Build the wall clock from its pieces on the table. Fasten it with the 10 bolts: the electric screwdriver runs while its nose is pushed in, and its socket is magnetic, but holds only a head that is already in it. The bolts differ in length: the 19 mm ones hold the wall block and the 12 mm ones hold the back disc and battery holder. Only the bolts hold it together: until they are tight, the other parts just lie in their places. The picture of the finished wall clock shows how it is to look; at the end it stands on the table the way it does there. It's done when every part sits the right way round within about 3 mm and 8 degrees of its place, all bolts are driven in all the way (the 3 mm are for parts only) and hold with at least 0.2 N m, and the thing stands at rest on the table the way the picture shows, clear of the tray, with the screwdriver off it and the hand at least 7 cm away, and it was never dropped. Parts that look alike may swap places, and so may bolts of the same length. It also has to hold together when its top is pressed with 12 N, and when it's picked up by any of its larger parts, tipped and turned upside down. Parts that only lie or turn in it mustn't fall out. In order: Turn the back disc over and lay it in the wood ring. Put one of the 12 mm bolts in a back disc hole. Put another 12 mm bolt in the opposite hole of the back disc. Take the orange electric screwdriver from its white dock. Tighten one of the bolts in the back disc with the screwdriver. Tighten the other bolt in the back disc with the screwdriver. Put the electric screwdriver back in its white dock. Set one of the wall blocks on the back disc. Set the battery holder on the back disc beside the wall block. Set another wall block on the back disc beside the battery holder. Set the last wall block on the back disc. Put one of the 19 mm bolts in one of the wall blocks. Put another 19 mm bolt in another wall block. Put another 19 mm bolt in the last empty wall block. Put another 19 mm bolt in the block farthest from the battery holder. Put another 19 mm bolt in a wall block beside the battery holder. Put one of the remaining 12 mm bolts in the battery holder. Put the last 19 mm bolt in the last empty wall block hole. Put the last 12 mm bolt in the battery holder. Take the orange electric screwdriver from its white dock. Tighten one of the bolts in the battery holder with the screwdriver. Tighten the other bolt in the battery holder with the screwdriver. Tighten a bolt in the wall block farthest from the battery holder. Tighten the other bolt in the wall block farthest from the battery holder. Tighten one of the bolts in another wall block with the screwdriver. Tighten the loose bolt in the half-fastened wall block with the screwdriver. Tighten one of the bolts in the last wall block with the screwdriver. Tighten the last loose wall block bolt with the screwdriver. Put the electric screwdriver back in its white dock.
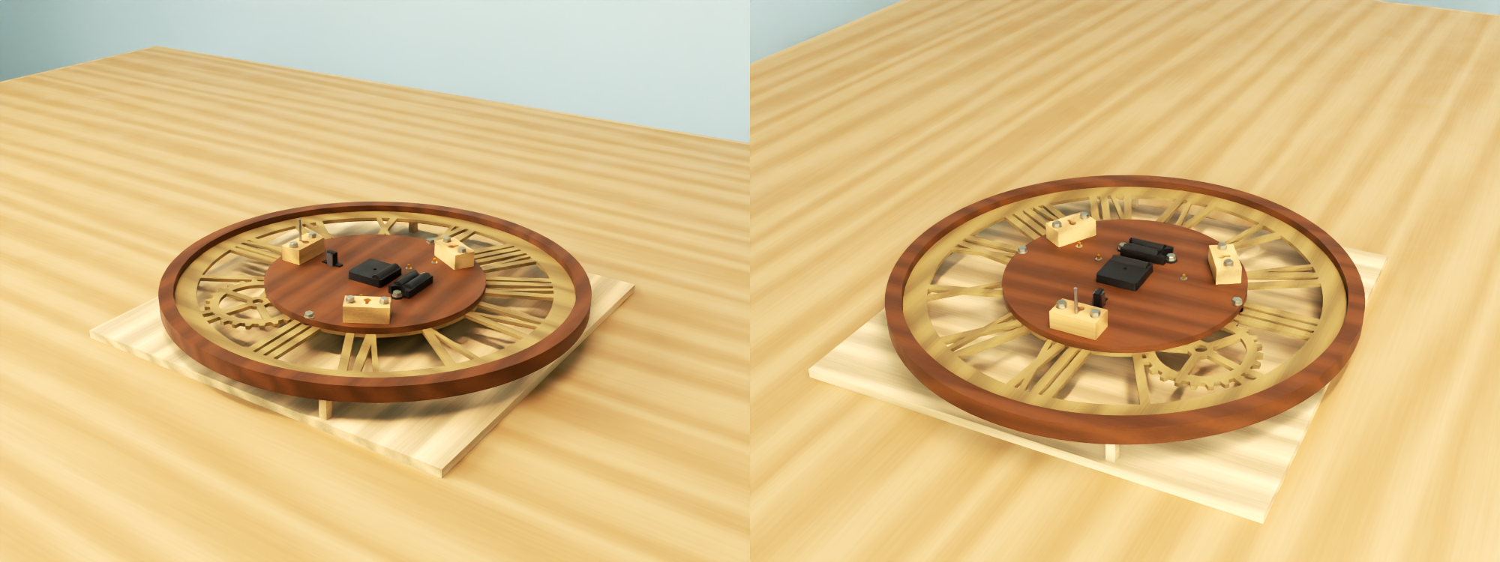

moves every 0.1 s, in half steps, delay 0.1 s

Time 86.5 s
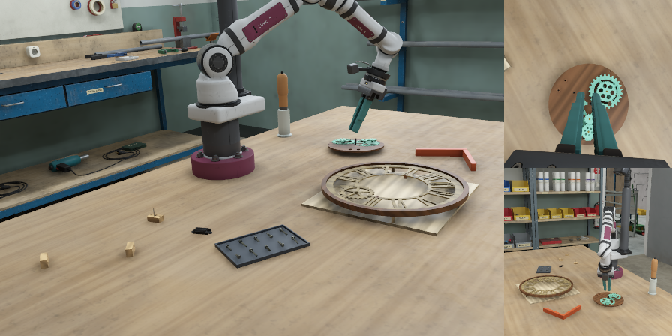C518 R567592601460592497480494598015

R477490474527526499500
R479490475527524496500
R479492478527524496500
R479494481527526496503
R481496482527526496500
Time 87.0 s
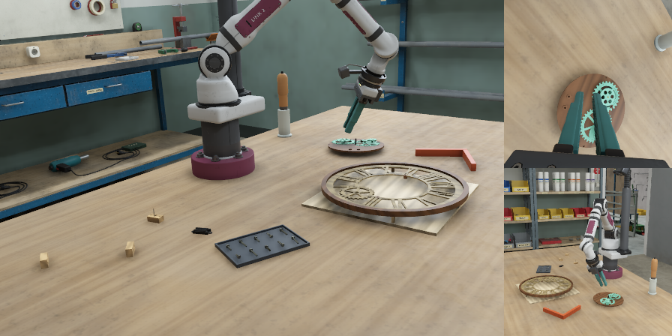C518 R561590594467590529503470595014

R483496483526524493500
R481498485526524493500
R483500486525524492504
R486500489524524489500
R488500490524526489500
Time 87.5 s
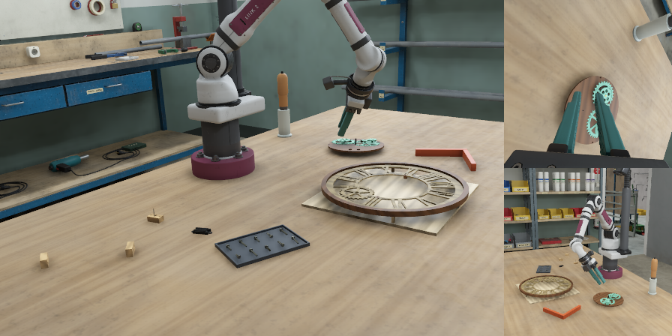C518 R557590590483581556520447583021

R488502493524526489500
R489502494523524488503
R491504492523524485500
R493504492523524485500
R495504493523524485500
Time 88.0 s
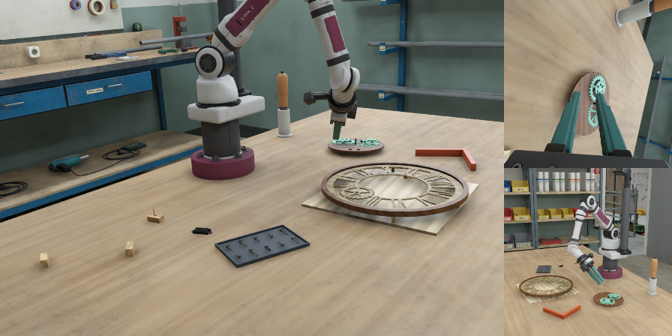C518 R554590588508567573529428563024

R495504496521526484500
R498506496519526482500
R500506497519524482505
R501506496521524481500
R503508497519526479500
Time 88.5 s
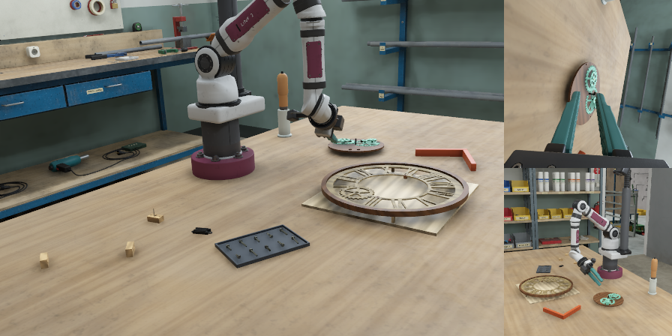C518 R553592587535549580529413541028

R505512497516526480497
R507514495515524481500
R505516494512522482500
R504522495510516485500
R503526500506508492500
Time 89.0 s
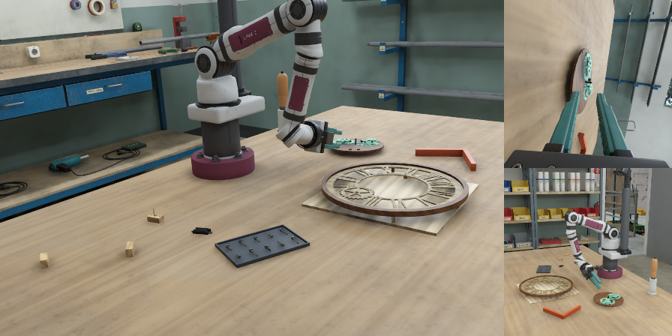C518 R554595586559530575519405522026

R503522500503504497500
R500512500
hold
hold
hold
hold
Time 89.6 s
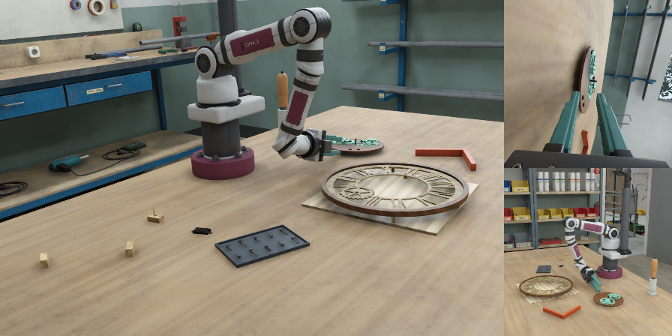C518 R555599586561527574518404520026

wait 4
R502500501
R504504501
R504506501
R504506501
R503506503
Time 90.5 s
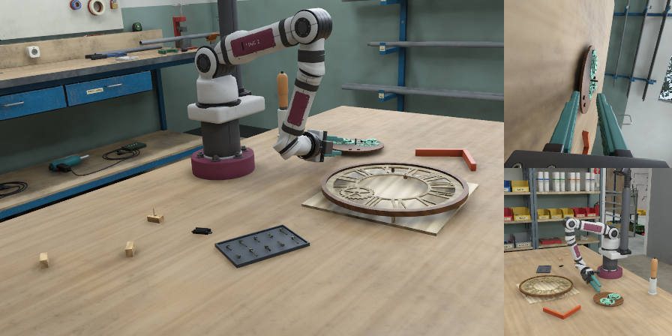C518 R555600586561527574518404520026

R502506501
R500506500
R500506500
R500508500
R500508500
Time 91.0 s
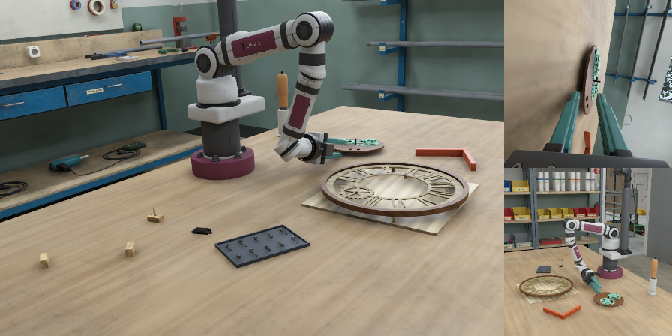C518 R556601587561527574518404520026

hold
R500500500
hold
R500500500
hold
hold
